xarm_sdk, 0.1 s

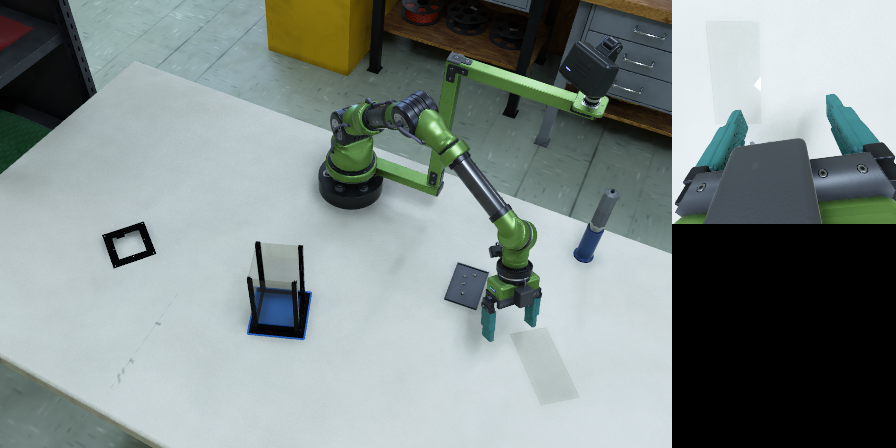R 298 514 110, 28 22 -94, 77 -64 8, 94. Camera 1149 536 1326, -58 -29 -76, -46 89 1
arm.set_servo_cartesian([297.7, 513.7, 110.3, 175.2, -20.1, 52.0])
arm.set_gripper_position(846)

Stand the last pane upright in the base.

arm.set_servo_cartesian([288.3, 554.2, 92.2, 177.1, -22.4, 46.4])
